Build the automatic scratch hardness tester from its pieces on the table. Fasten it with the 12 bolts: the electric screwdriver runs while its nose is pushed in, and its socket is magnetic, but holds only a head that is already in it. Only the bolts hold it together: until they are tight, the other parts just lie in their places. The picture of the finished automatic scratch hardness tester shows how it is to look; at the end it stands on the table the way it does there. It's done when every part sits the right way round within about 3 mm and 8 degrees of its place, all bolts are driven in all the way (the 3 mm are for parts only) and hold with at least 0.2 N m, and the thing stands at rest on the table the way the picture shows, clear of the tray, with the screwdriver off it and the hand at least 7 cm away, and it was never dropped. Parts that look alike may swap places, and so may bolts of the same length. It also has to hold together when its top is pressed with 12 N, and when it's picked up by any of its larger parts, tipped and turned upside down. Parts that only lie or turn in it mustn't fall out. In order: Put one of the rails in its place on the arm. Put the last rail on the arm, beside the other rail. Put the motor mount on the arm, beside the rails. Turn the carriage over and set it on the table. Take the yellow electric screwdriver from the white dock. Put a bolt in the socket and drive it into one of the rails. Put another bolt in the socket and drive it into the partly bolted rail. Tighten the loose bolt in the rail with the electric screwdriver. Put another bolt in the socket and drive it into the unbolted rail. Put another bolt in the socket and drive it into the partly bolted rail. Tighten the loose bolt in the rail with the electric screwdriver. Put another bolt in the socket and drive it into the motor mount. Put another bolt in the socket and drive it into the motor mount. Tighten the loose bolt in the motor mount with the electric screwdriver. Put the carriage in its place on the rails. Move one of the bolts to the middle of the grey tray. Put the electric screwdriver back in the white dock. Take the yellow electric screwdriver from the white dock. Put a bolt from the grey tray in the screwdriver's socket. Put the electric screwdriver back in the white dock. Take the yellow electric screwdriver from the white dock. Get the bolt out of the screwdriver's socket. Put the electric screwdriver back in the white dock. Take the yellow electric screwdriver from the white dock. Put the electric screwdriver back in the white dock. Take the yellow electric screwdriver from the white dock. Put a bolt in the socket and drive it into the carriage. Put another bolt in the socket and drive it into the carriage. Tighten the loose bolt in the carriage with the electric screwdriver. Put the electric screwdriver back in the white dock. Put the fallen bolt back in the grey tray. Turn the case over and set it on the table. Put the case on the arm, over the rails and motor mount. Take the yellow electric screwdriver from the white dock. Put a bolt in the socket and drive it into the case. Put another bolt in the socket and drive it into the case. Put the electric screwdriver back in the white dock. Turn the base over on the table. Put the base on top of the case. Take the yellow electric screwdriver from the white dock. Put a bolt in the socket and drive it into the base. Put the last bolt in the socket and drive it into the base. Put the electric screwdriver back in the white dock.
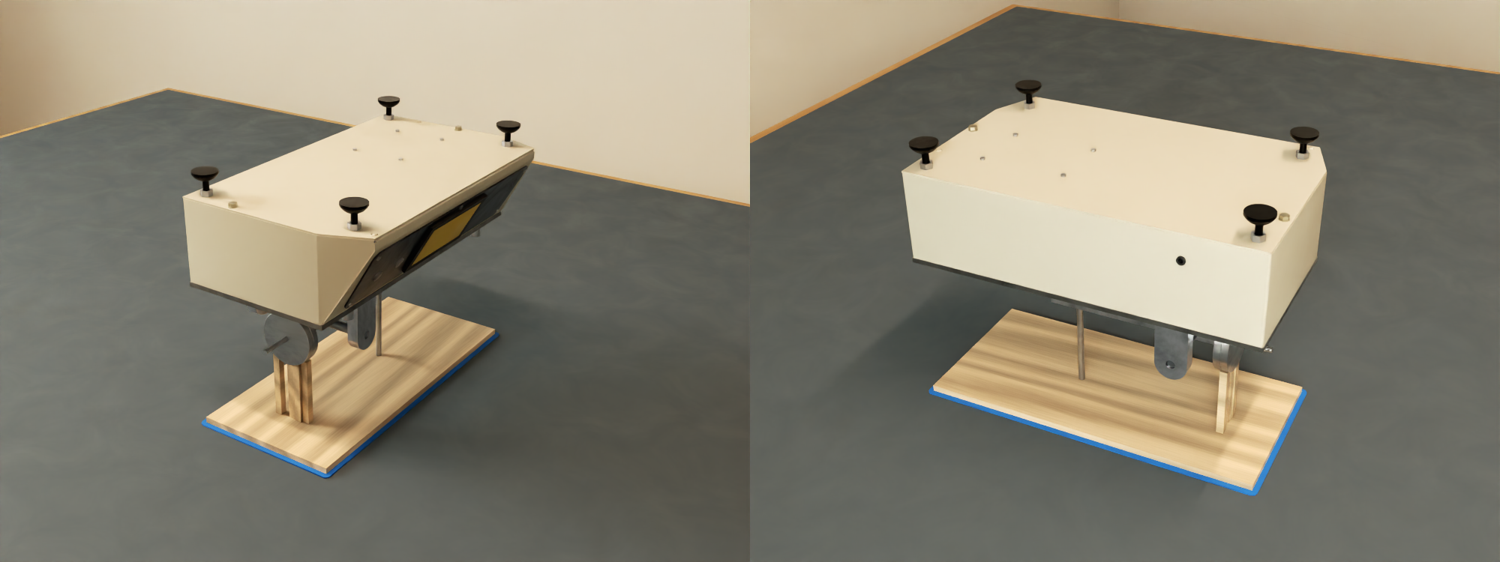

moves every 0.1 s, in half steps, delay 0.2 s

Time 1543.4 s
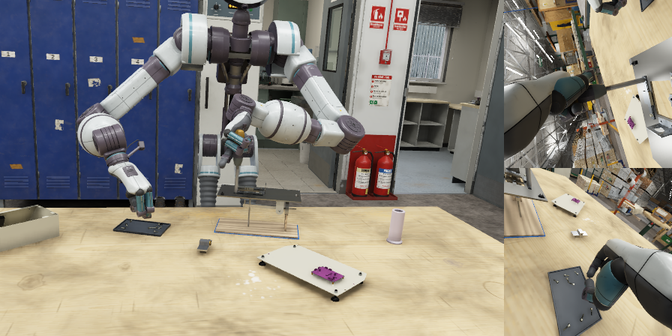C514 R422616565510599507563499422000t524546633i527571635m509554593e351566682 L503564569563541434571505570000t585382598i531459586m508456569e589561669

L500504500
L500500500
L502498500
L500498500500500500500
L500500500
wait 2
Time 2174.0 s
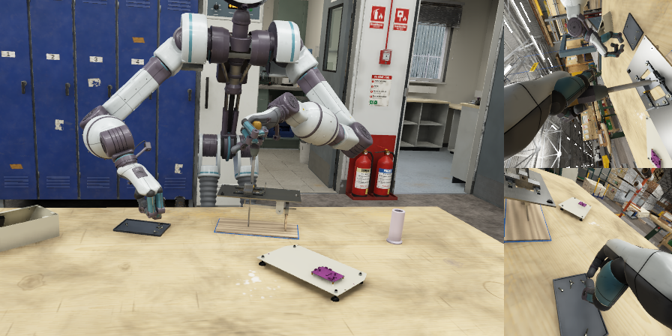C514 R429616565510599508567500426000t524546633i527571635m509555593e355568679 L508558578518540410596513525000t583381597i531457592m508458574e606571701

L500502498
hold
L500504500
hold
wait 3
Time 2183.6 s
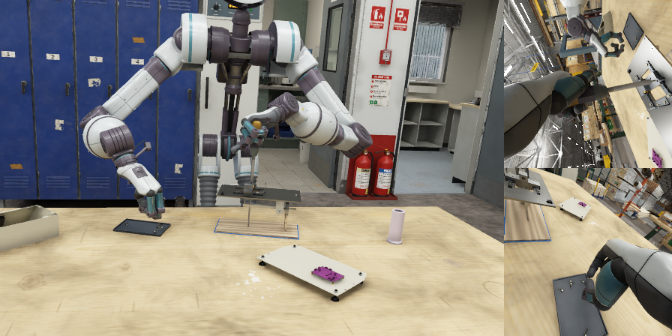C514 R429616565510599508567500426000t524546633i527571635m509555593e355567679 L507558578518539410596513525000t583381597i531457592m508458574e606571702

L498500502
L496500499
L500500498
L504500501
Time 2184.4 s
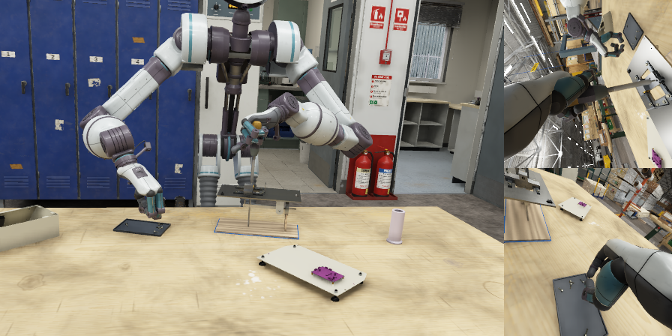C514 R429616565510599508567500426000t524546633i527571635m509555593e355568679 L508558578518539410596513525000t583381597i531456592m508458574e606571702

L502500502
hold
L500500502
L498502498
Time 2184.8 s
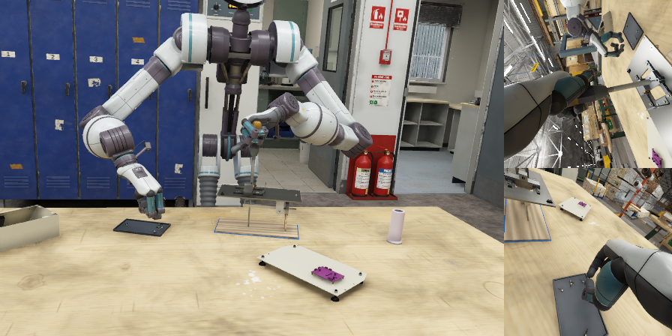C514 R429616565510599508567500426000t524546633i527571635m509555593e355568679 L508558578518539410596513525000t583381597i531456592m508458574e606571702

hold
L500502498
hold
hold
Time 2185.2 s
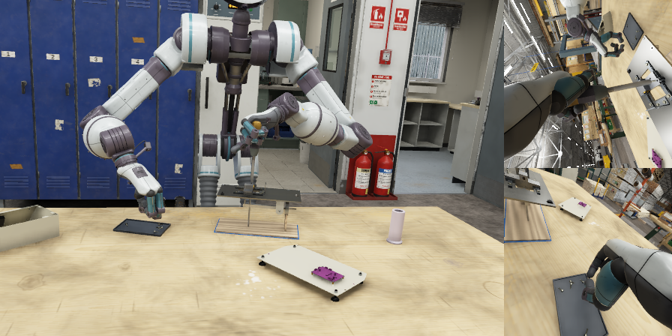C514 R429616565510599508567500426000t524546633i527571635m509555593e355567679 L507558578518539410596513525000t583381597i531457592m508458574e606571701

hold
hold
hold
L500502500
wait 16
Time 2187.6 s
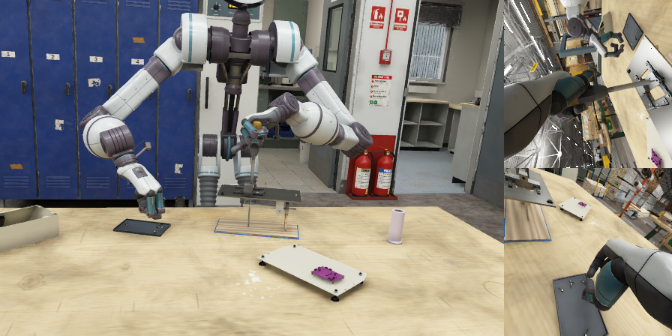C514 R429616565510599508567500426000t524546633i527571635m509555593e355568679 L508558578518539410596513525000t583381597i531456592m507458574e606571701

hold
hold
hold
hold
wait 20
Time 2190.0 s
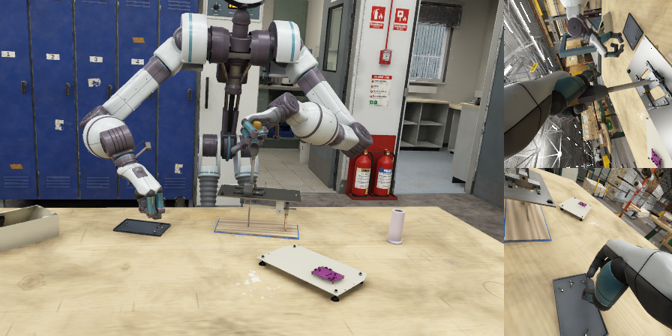C514 R429616565510599508567500426000t524546633i527571635m509555593e355568679 L508558578518539410596513525000t583381597i531456592m507458574e606571701

hold
hold
hold
hold
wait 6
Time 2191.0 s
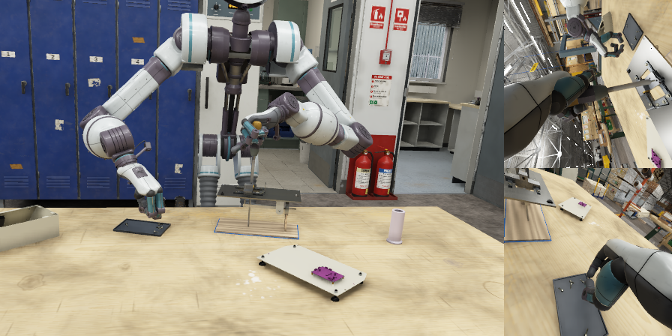C514 R429616565510599508567500426000t524546633i527571635m509555593e355568679 L508558578518539410596513525000t583381597i531456592m507458574e606571701

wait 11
Li501499492
hold
hold
hold
hold
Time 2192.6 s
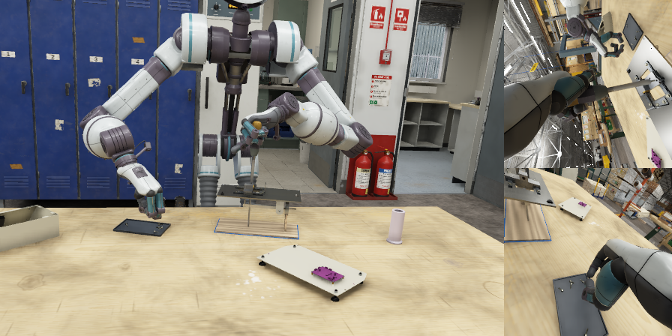C514 R429616565510599508567500426000t524546633i527571635m509555593e355568679 L508558578518539410596513525000t583381597i531457592m507458574e606571701

hold
hold
L500500500
L498496500
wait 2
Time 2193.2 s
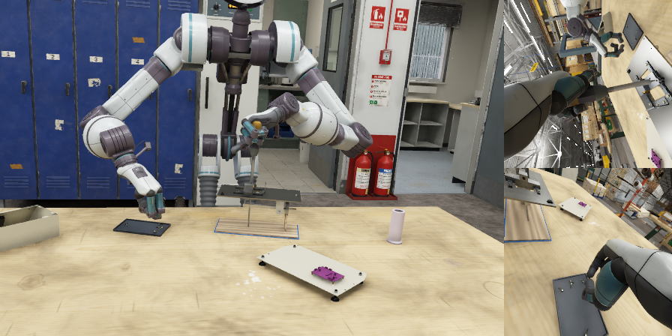C514 R429616565510599508567500426000t524546633i527571635m509555593e355568679 L508558578518539410596513525000t583381597i531457592m508458574e606571701

L500498502500500498500
L502500502
L502500502
L499500504
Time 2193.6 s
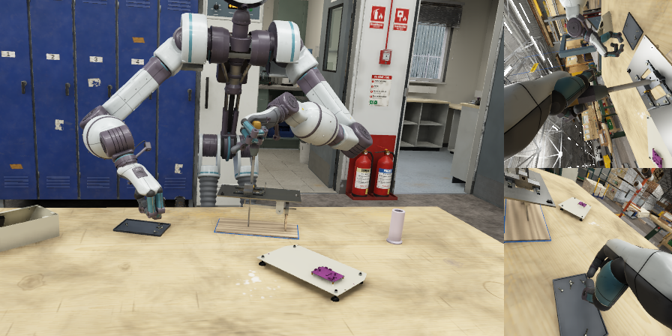C514 R429616565510599508567500426000t524546633i527571635m509555593e355568679 L507558578519539410596512525000t583381597i531457592m508458574e606571701

L498500502
L499500496
L501500496
L504500503
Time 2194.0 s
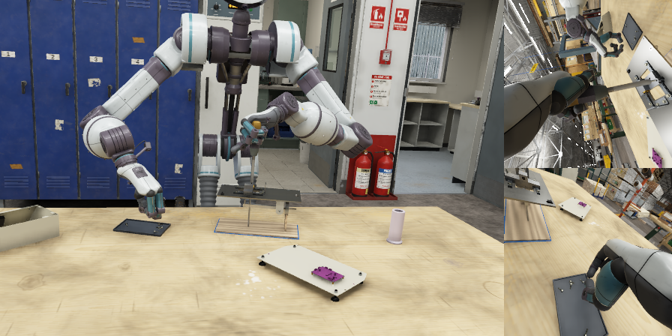C514 R429616565510599508567500426000t524546633i527571635m509555593e355568679 L507558578519539410596512525000t583381597i531457592m508458574e606571701

L501500504
L496500501
L496500497
L502500498
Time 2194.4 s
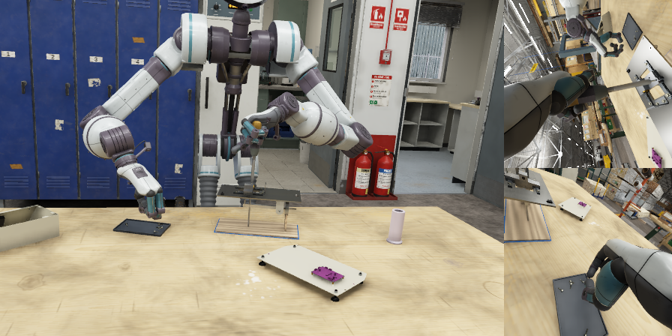C514 R429616565510599508567500426000t524546633i527571635m509555593e355568679 L508558578519539410596512525000t583381597i531457592m508458574e606571701

L504500503
L497500504
L498500502
L501500496
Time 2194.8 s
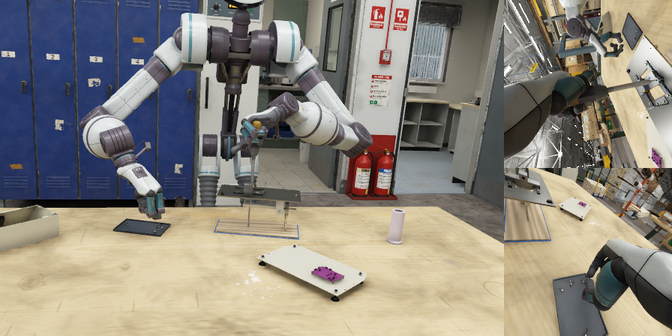C514 R429616565510599508567500426000t524546633i527571635m509555593e355568679 L508558578519539410596512525000t583381597i531457592m508458574e606571701

L502500498
L501500504
hold
L500500500
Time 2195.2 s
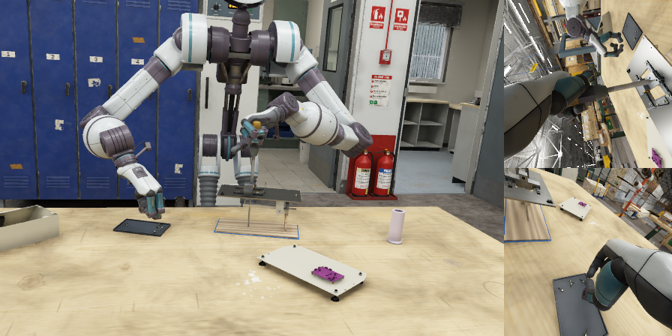C514 R429616565510599508567500426000t524546633i527571635m509555593e355568679 L507558578519539410596512525000t583381597i531457592m508458574e606571701

hold
L498502498500500500500
hold
hold
hold
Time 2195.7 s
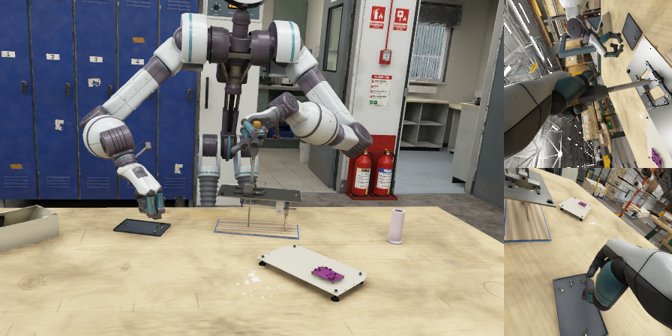C514 R429616565510599508567500426000t524546633i527571635m509555593e355568679 L507558578519539410596512525000t583381597i531457592m508458574e606571701

hold
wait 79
L500498500
L500496498
hold
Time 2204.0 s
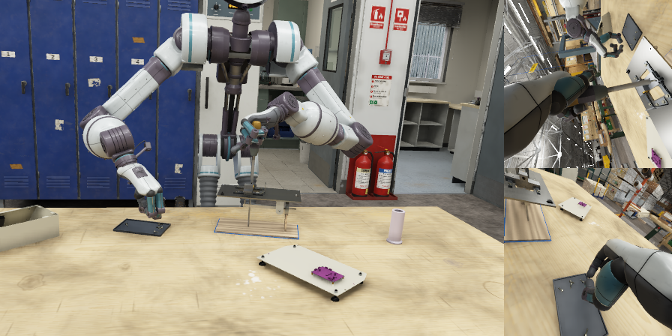C514 R429616565510599508567500426000t524546633i527571635m509555593e355568679 L507558578518539410596512525000t583381597i531457591m507458574e606571701

L501498496
hold
L500500500
L499500504
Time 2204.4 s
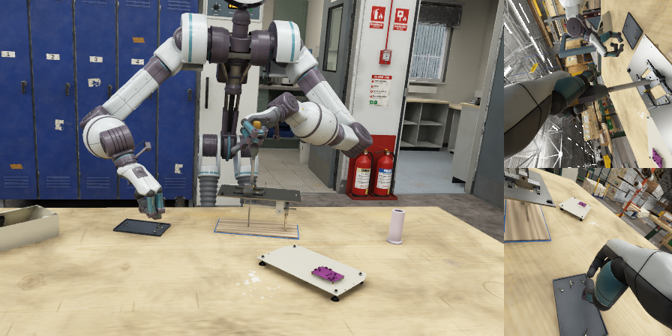C514 R429616565510599508567500426000t524546633i527571635m509555593e355568679 L508558577519539410596512525000t583381597i531457591m508458574e606571701

hold
L498500500
L499500496
L502500498
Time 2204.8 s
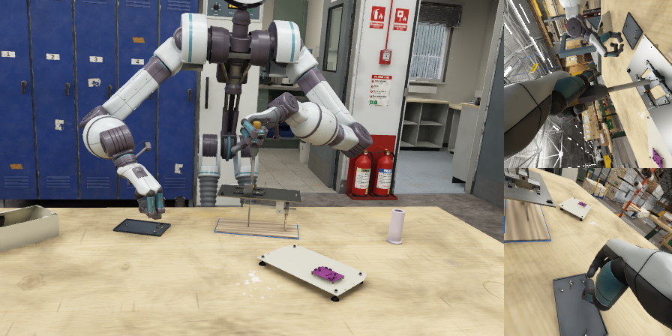C514 R429616565510599508567500426000t524546633i527571635m509555593e355568679 L507558578519538410596512525000t583381597i531457591m508458574e606571701

L504500503
L498500502i500499492
hold
L500500500
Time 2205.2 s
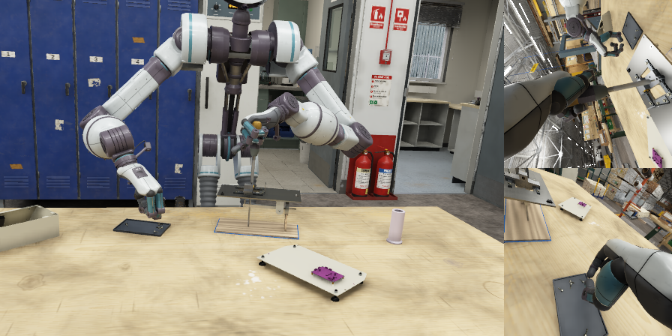C514 R429616565510599508567500426000t524546633i527571635m509555593e355568679 L508558578519539410596512525000t583381597i531457591m508458574e606571701

L504500501
L500500502
L496500501
L498500498
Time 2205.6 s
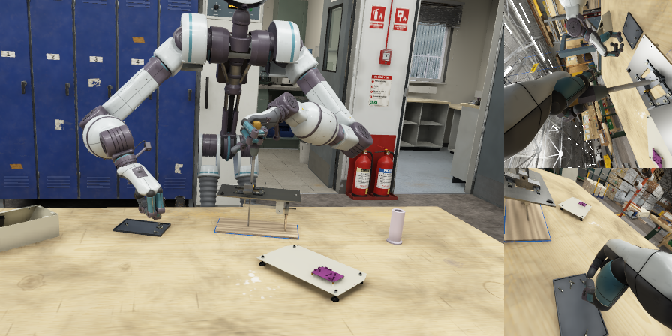C514 R429616565510599508567500426000t524546633i527571635m509555593e355568679 L508558578519539410596512525000t583381597i531457591m507458574e606571701

L501500496
L502500500
L499500504
hold
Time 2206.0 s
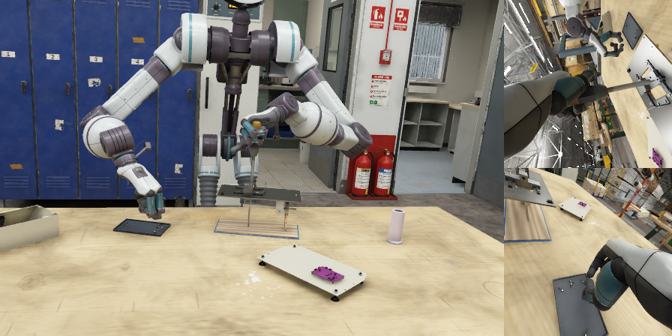C514 R429616565510599508567500426000t524546633i527571635m509555593e355568679 L507558577519539410596512525000t583381597i531457591m507458574e606571701

L498500498
L498502498
hold
hold
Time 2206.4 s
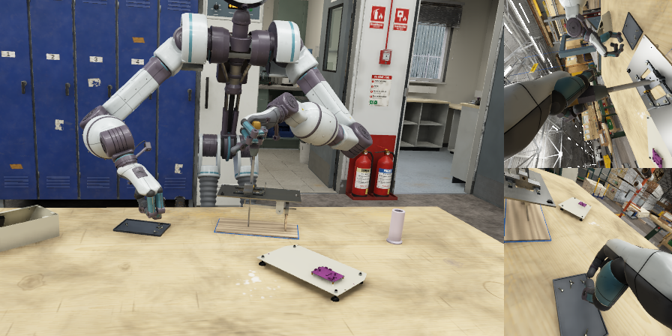C514 R429616565510599508567500426000t524546633i527571635m509555593e355568679 L507558577519539410596512525000t583381597i531458591m507458574e606571701

hold
hold
hold
hold
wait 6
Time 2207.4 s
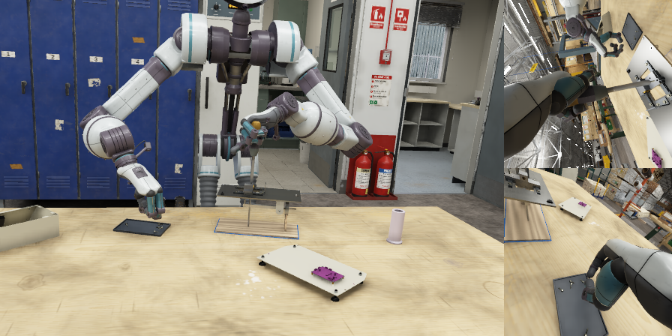C514 R429616565510599508567500426000t524546633i527571635m509555593e355568679 L507558578518539410596512525000t583381598i530458590m507458574e606571701

hold
hold
hold
hold
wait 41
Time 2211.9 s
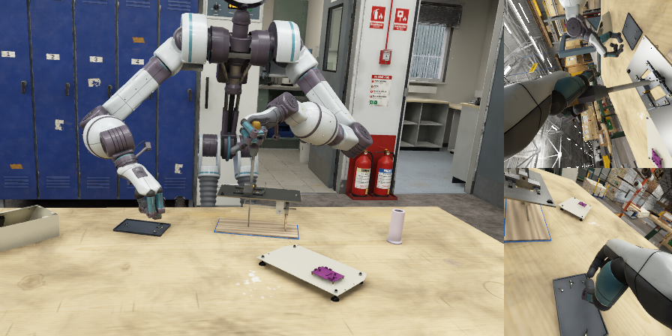C514 R429616565510599508567500426000t524546633i527571635m509555593e355568679 L507558578518539410596512525000t583381598i530458590m507458574e606571701

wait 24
L502498500
L502496500
L504496503i501499492
L503496505500500502500
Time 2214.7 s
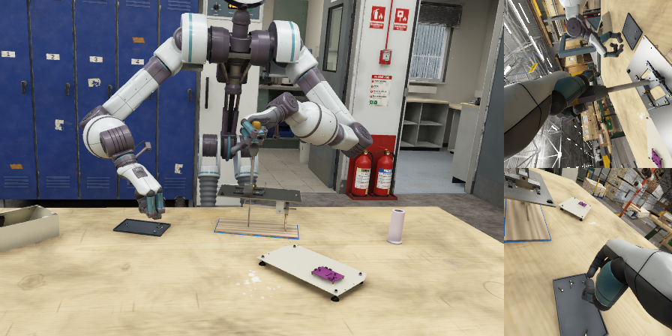C514 R429616565510599508567500426000t524546633i527571635m509555593e355568679 L507558578519539410596512525000t583381598i531457590m507458574e606571701

L501500504
L499502504
L499502504
hold
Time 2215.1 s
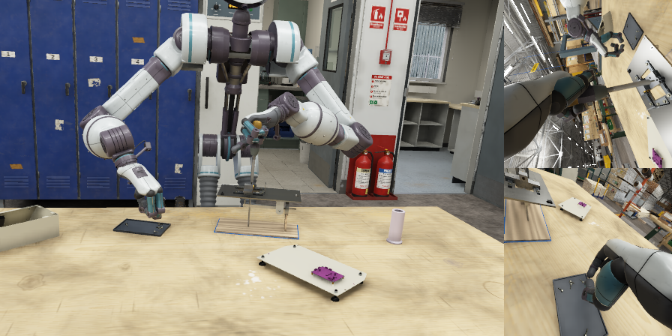C514 R429616565510599508567500426000t524546633i527571635m509555593e355568679 L508558578518539410596513525000t583381598i531458590m507458574e606571702

L501500496
hold
L502498500
L501498506
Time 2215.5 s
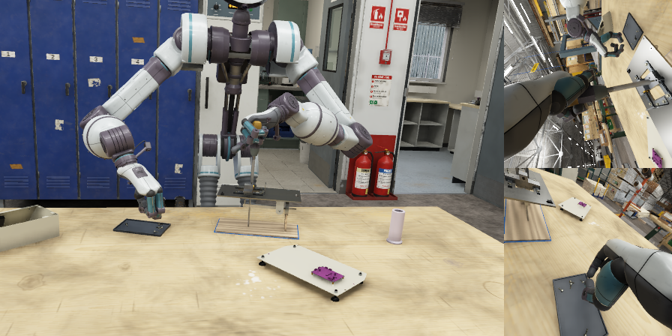C514 R429616565510599508567500426000t524546633i527571635m509555593e355568679 L508558578518539410596513525000t583381598i531458590m507458574e606571702

L497500504
L496500497
L501500496
L504500499
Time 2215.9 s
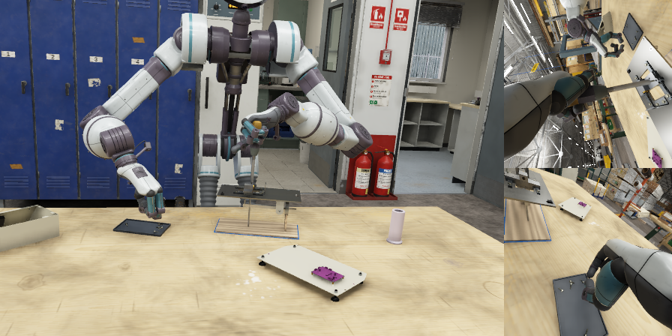C514 R429616565510599508567500426000t524546633i527571635m509555593e355568679 L508558578518539410596513525000t583381598i531458590m507458574e606571702

L501500504
L497500504
L498500498
hold
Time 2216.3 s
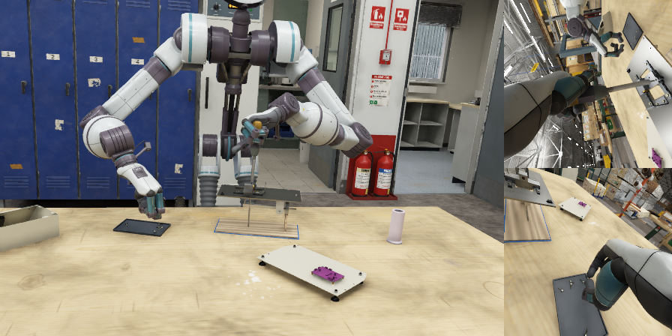C514 R429616565510599508567500426000t524546633i527571635m509555593e355568679 L508558578518539410596513525000t583381598i531458590m507458574e606571702

L502500502
L501500506
L499500504
L500500500
